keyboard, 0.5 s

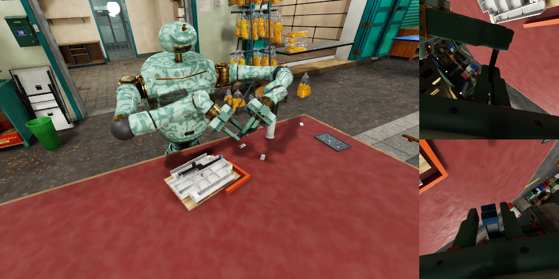R 101 409 647, 75 61 -26, 61 -48 63, 34. L 118 376 607, -62 50 -61, 75 61 -26, 4. Base. Camera 598, -3 55 83, 100 5 0

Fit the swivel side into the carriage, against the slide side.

R> d1 x34 L> f1 z16
